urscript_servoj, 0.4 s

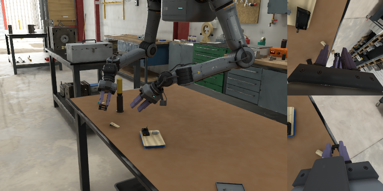R joints 0 10 -15 85 -40 -33 -19, 470 -58 138, 42 55 -72, 90 -34 27, 24. L joints -22 20 -12 108 -31 -32 -42, 377 131 163, 52 -47 -71, 83 8 56, 39. Torso joints 628. Base. Camera 944 1218 594, -47 -84 -29, -87 49 1
servoj([-0.0027, 0.1771, -0.2639, 1.4800, -0.6951, -0.5841, -0.3390]) # right
rq_move(190) # right
servoj([-0.3766, 0.3481, -0.2059, 1.8765, -0.5354, -0.5569, -0.7274]) # left
rq_move(150) # left
set_torso([0.628])
set_base([0.000, 0.000, 0.0000])

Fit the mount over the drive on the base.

servoj([0.0037, 0.1598, -0.4018, 1.4114, -0.7168, -0.2711, -0.6689]) # right
rq_move(214) # right
servoj([-0.3875, 0.3788, -0.2065, 1.8948, -0.5256, -0.4836, -0.8121]) # left
set_base([0.000, 0.000, 0.0001])
